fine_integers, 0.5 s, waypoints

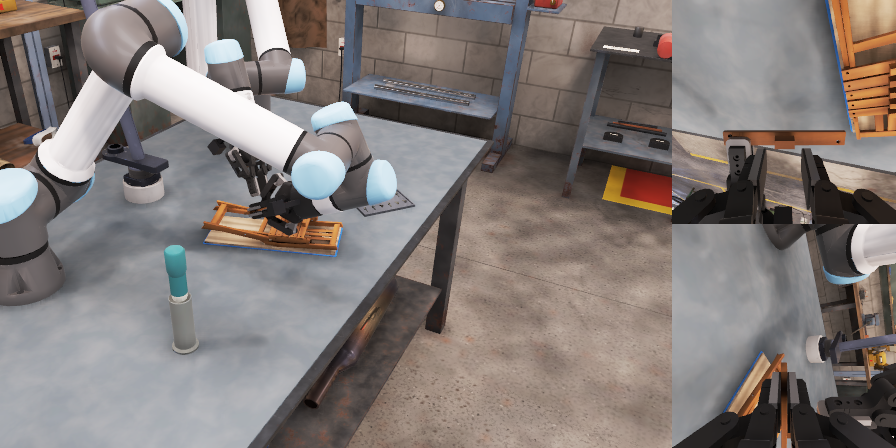R 461 -151 157, -90 -6 -43, -43 25 87, 4. L 422 -97 184, 44 -25 -86, 5 97 -25, 28. Camera 1078 -1068 772, -38 78 -51, 89 45 3
46053,-15054,15663,13202,-16379,-7623,422,42226,-9710,18396,-84,26632,-3570,2779

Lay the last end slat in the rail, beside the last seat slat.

46035,-15033,15680,13189,-16399,-7591,0,43336,-10210,16283,-104,26716,-3592,2780
